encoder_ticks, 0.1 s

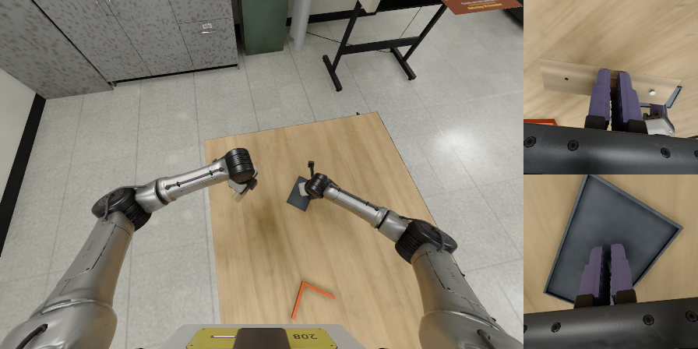R joints 33 36 -71 87 37 -61 44, 466 -201 788, 21 5 -98, 18 -98 -1, 6. L joints 48 25 -73 105 53 -96 -53, 431 62 963, -1 0 -100, 82 -58 0, 7. Torso joints 489. Base. Head 0 69. Camera 216 0 1613, 37 0 -93, 0 -100 0
2421,2457,1241,3040,2465,1351,2550,6,2595,2330,1220,3243,2653,952,1444,7,489,0,0,2048,2048,2827

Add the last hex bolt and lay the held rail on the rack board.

2419,2456,1245,3039,2460,1351,2549,6,2595,2330,1220,3244,2652,952,1444,0,489,0,0,2048,2048,2828
